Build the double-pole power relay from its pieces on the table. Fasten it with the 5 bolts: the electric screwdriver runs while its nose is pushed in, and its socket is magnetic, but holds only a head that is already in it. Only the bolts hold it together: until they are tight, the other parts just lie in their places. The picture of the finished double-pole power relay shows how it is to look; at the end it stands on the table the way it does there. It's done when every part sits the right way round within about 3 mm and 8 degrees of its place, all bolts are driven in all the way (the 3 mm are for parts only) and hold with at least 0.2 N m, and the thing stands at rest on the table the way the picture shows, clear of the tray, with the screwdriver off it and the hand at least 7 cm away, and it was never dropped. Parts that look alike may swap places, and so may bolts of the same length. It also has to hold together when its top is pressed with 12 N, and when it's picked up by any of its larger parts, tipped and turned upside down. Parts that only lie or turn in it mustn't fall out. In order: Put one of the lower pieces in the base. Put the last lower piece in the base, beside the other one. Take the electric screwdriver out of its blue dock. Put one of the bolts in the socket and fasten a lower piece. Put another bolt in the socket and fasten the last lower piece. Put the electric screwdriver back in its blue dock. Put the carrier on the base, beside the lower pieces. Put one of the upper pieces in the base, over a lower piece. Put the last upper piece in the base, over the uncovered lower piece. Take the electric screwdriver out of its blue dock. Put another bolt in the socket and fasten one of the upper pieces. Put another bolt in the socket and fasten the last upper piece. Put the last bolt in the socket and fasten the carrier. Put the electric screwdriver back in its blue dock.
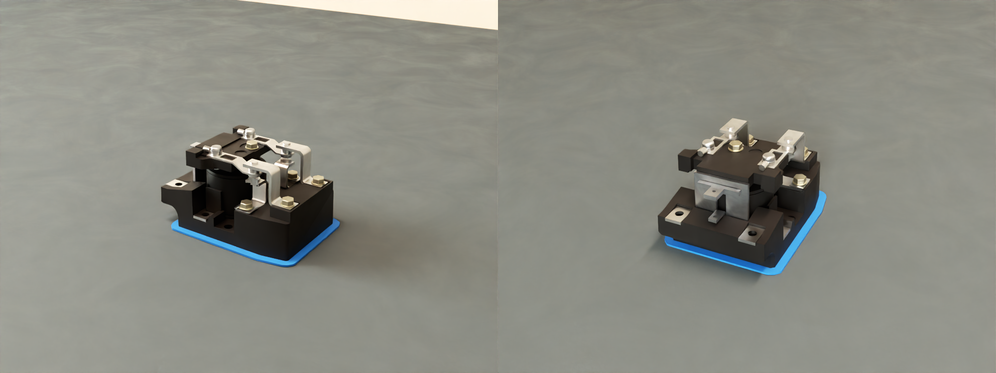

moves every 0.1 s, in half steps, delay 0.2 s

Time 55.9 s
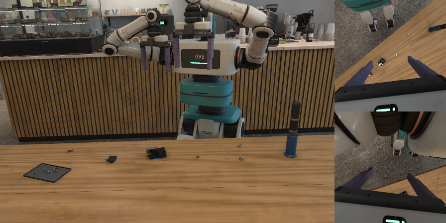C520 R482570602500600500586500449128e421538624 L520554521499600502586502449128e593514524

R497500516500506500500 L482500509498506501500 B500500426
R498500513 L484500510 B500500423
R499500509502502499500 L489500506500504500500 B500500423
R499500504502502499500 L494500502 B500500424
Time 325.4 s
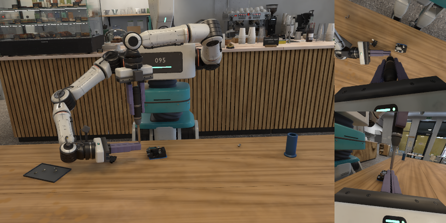C520 R469624495594510532532500405001e381588538 L468590494498600501587501549030e540520517

L504500501
L503500503
L499500504
L499500504
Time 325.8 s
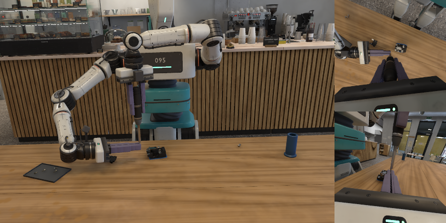C520 R469624495594510532532500405001e381588538 L468590493498600501587501549030e540520516

L497500503
L496500501
L496500499
L497500497
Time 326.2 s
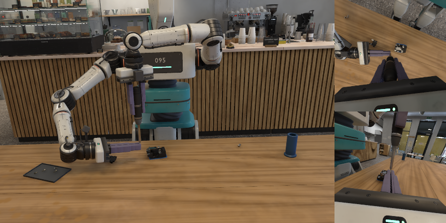C520 R469624495594510532532500405001e381588538 L468590494499600501587501549030e540520517

L499500498
L502500499
hold
L500504500
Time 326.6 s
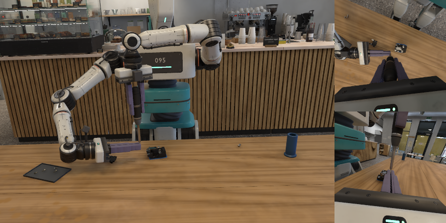C520 R469624495594510532532500405001e381588538 L468590494499600501587500548030e539520517

L500506500
L500506500
L500506500
L500506500
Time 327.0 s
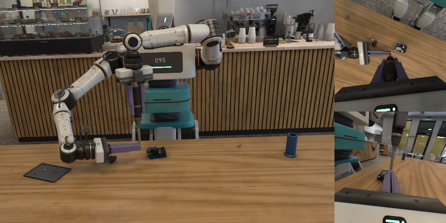C520 R469625495594510532532500405001e381588538 L468591494499600501587500549030e539520516

L500506500
L500508500
hold
hold
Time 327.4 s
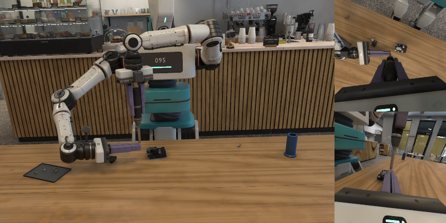C520 R469625495594510532532500405001e381588538 L468591494499600501587501549030e540520516

L499506498
L500508500
hold
L502508499
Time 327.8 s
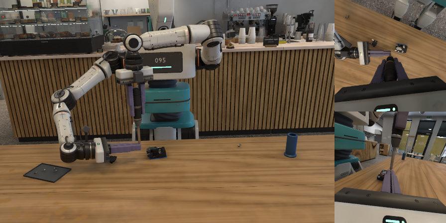C520 R469625495594510531532500405001e381588538 L468592494498600501587501549030e540520516

L502508499
L500510500
hold
hold
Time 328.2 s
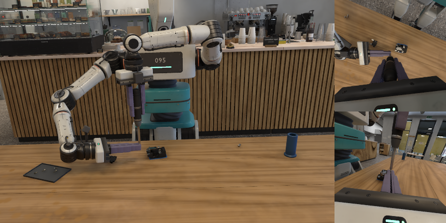C520 R469625495594511532532500405001e381588538 L468592494498600501587501549030e540521516

L502504499
L502498499
L500496500
L500500500
hold
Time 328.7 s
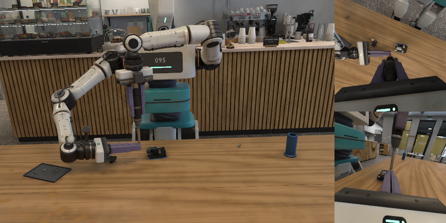C520 R469625495594510532532500405001e381588538 L468592494498600501587501549030e540521516

hold
hold
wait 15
L502510499
L503516501
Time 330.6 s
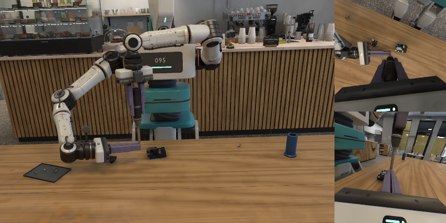C520 R469625495594510532532500405001e381588538 L468591494498600501587501549030e539520516

L503514501e501498502
hold
hold
hold
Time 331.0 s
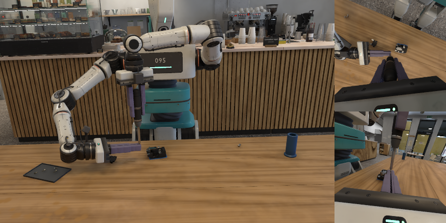C520 R469625495594511532532500405001e381588538 L468593494498600501587501549030e540520516

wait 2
L502502499
L502496499
hold
L501502502
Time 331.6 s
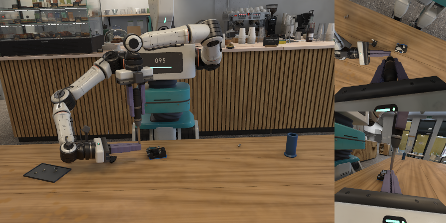C520 R469625495594510532532500405001e381588538 L468592494498600501587501549030e540520517

hold
hold
hold
hold
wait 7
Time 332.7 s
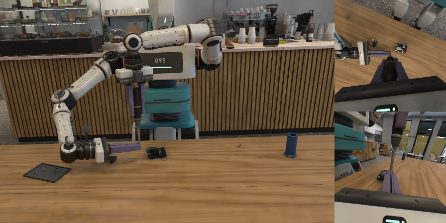C520 R469625495594510532532500405001e381588538 L468591494498600501587501549030e540520517

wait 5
L502502499
L502494499
L504486499
L505480496
L504476492
L502484495
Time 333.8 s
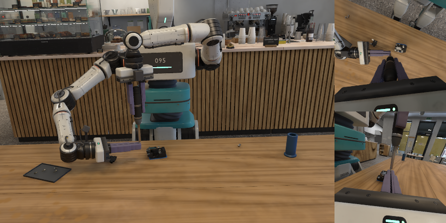C520 R469624495594509532532500405001e381588538 L468590493498600501587501549030e540519517

hold
hold
hold
hold
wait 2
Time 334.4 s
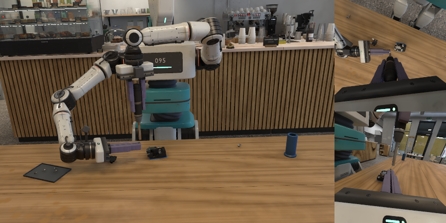C520 R469624495594510532532500405001e381588538 L469587492498600501587501549030e540518517

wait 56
L498500501
L494506502
L493510505
L493512505
L497510503
L501506502
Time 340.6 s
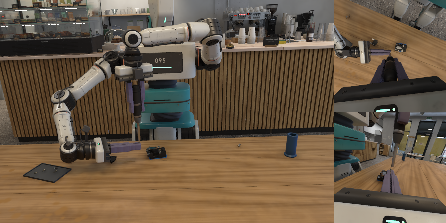C520 R469624495594510532532500405001e381588538 L468589493499600501587501549030e539519517

hold
hold
hold
hold
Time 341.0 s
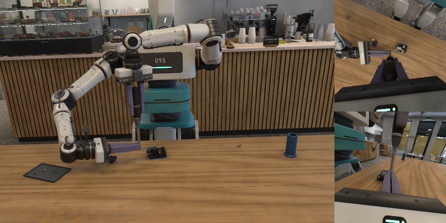C520 R469624495594510532532500405001e381588538 L467590493498600501587501549030e539520517

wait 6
L499500498
hold
L502502499
L503500501
L503500503
L501500504
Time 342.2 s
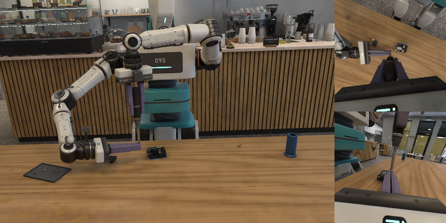C520 R469625495594510532532500405001e381588538 L467591493498600501587501549030e539520517

L499500504
L497500503
L496500501
L496500499
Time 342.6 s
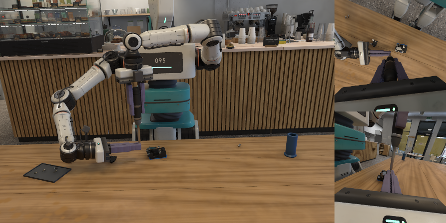C520 R469624495594510532532500405001e381588538 L468591494498600501587501549030e539520517

hold
L499498498
hold
L502500499
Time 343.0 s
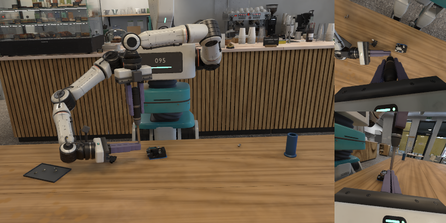C520 R469624495594510532532500405001e381588538 L467591494499600501587500548030e538520517

L502502499
L501504502
L501506502
L500506500
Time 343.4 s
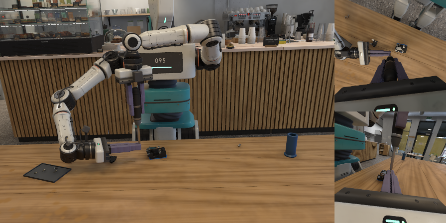C520 R469625495594510532532500405001e381588538 L467591494499600501587501549030e539520517

L500506500
L500506500
L500508500
hold
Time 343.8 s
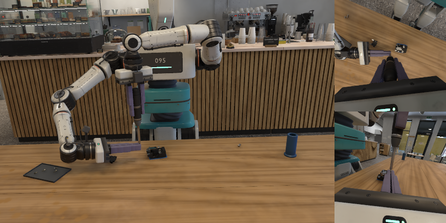C520 R469625495594510532532500405001e381588538 L467592494499600501587501549030e539520517

L500508500
hold
L500508500
hold
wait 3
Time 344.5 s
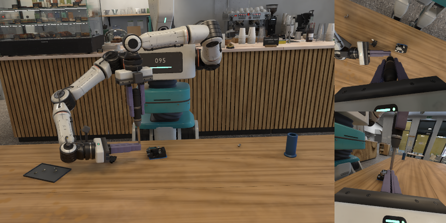C520 R469625495594511532532500405001e381588538 L467592494498600501587501549030e539520516

L500504500
L500500500
L500496500
hold
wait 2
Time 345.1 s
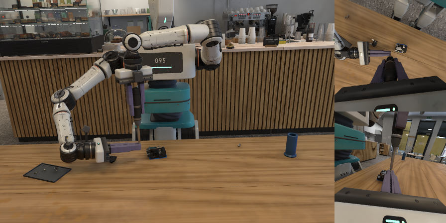C520 R469624495594510532532500405001e381588538 L467591493499600501587501549030e539520517

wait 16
L500506500
L500514500
L500516500
hold
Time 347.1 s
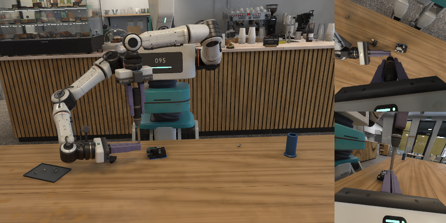C520 R469625495594510532532500405001e381588538 L467592494499600501587501549030e539520517

hold
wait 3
L500504500
L500496500
L500494500
